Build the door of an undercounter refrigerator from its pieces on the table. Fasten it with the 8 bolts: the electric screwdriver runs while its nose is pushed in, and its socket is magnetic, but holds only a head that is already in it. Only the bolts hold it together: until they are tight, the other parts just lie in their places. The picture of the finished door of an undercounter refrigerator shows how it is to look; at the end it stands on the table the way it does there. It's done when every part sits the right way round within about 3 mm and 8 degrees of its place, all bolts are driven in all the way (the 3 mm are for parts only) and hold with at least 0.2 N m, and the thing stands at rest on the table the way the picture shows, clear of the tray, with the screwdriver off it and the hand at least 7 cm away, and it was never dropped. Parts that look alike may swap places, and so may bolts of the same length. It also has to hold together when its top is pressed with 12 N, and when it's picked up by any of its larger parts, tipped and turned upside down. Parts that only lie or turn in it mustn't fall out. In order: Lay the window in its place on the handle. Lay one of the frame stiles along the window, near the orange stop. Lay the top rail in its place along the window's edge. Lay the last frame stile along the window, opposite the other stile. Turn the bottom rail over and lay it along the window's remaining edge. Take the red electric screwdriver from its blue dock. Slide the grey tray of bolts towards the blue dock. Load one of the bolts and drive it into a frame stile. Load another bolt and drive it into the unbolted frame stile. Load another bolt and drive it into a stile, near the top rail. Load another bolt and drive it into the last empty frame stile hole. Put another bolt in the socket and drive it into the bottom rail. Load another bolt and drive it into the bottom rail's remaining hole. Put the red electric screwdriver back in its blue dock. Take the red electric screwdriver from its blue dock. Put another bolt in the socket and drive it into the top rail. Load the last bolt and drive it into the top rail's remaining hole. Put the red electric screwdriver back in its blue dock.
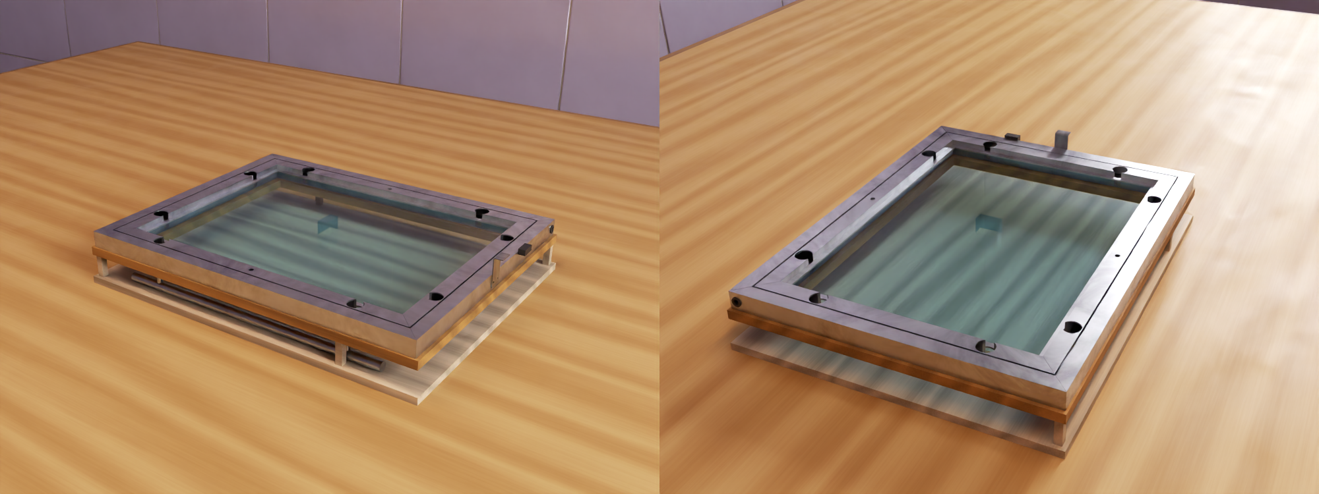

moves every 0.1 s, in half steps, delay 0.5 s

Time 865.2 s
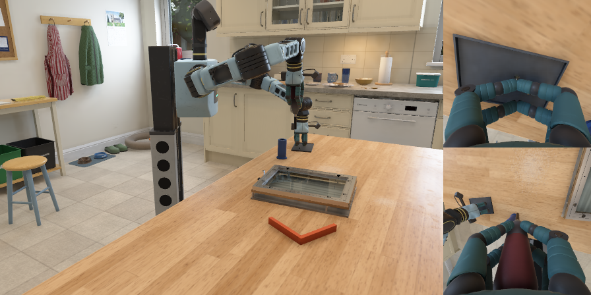C516 R574553592511597523460525412008t519488629i519512629m481512629r481488629e523511517 L596620657498600501488500401000t519505608i519495608m481495609r481505609e545540708

Ri502480490m502481490r502520490 L443500525500522500500
Ri502480490m502481490r502520490 L449500523500518500500
Ri502480490m502481490r502520490 L460504518501514502500
Ri502480490m502481490r502520490 L476512510
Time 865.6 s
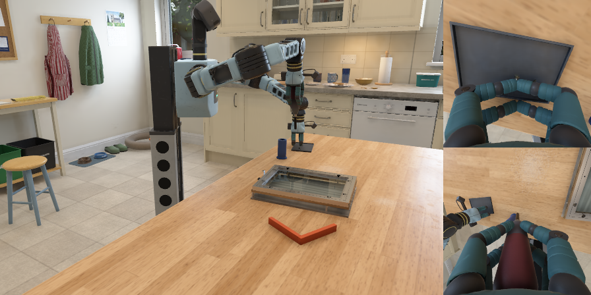C516 R574553592511597523460525412008t519488629i519512629m481512629r481488629e523511517 L591620659499600501482500402000t519505608i519495608m481495609r481505609e544539712

Ri502480490m502481490r502520490 L488516503
Ri502480490m502481490r502520490
Ri502480490m502481490r502520490
Ri502480490m502481490r502520490
